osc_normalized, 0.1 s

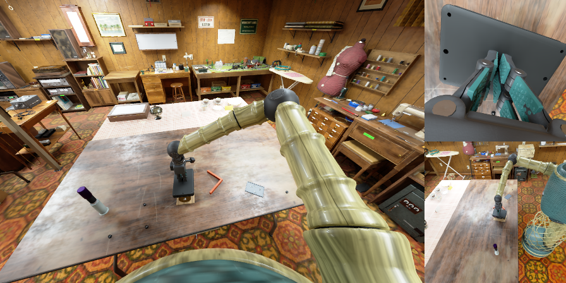R 652 139 896, 1 0 -100, -100 -6 -1, 6. Camera 136 -5 1590, 77 -5 -63, -6 -100 0

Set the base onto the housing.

[-0.003, 0.000, -0.007, 0.000, 0.000, 0.000, 1.00]
